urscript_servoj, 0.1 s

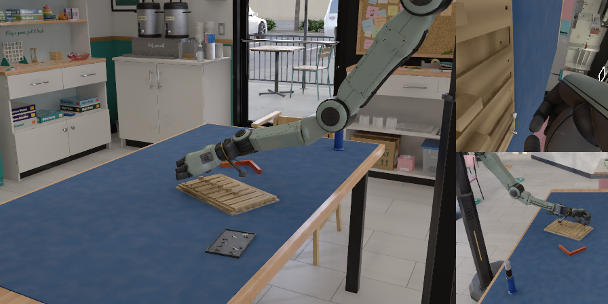R joints 40 28 46 65 -25 -144, 702 -428 49, 47 -70 -53, 83 56 0, 0, tips 22 43 128, 24 70 131, 8 53 89, -13 49 80. Torso joints 705. Base. Camera 757 1294 637, -12 -95 -28, -99 12 -1
servoj([0.6911, 0.4872, 0.7984, 1.1414, -0.4336, -2.5087])
rq_move(255)
set_thumb([0.022, 0.043, 0.128])
set_index([0.024, 0.070, 0.131])
set_middle([0.008, 0.053, 0.089])
set_ring([-0.013, 0.049, 0.080])
set_torso([0.705])
set_base([0.000, 0.000, 0.0000])

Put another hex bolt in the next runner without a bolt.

servoj([0.6896, 0.4819, 0.8095, 1.1250, -0.4378, -2.4861])
set_index([0.024, 0.069, 0.131])
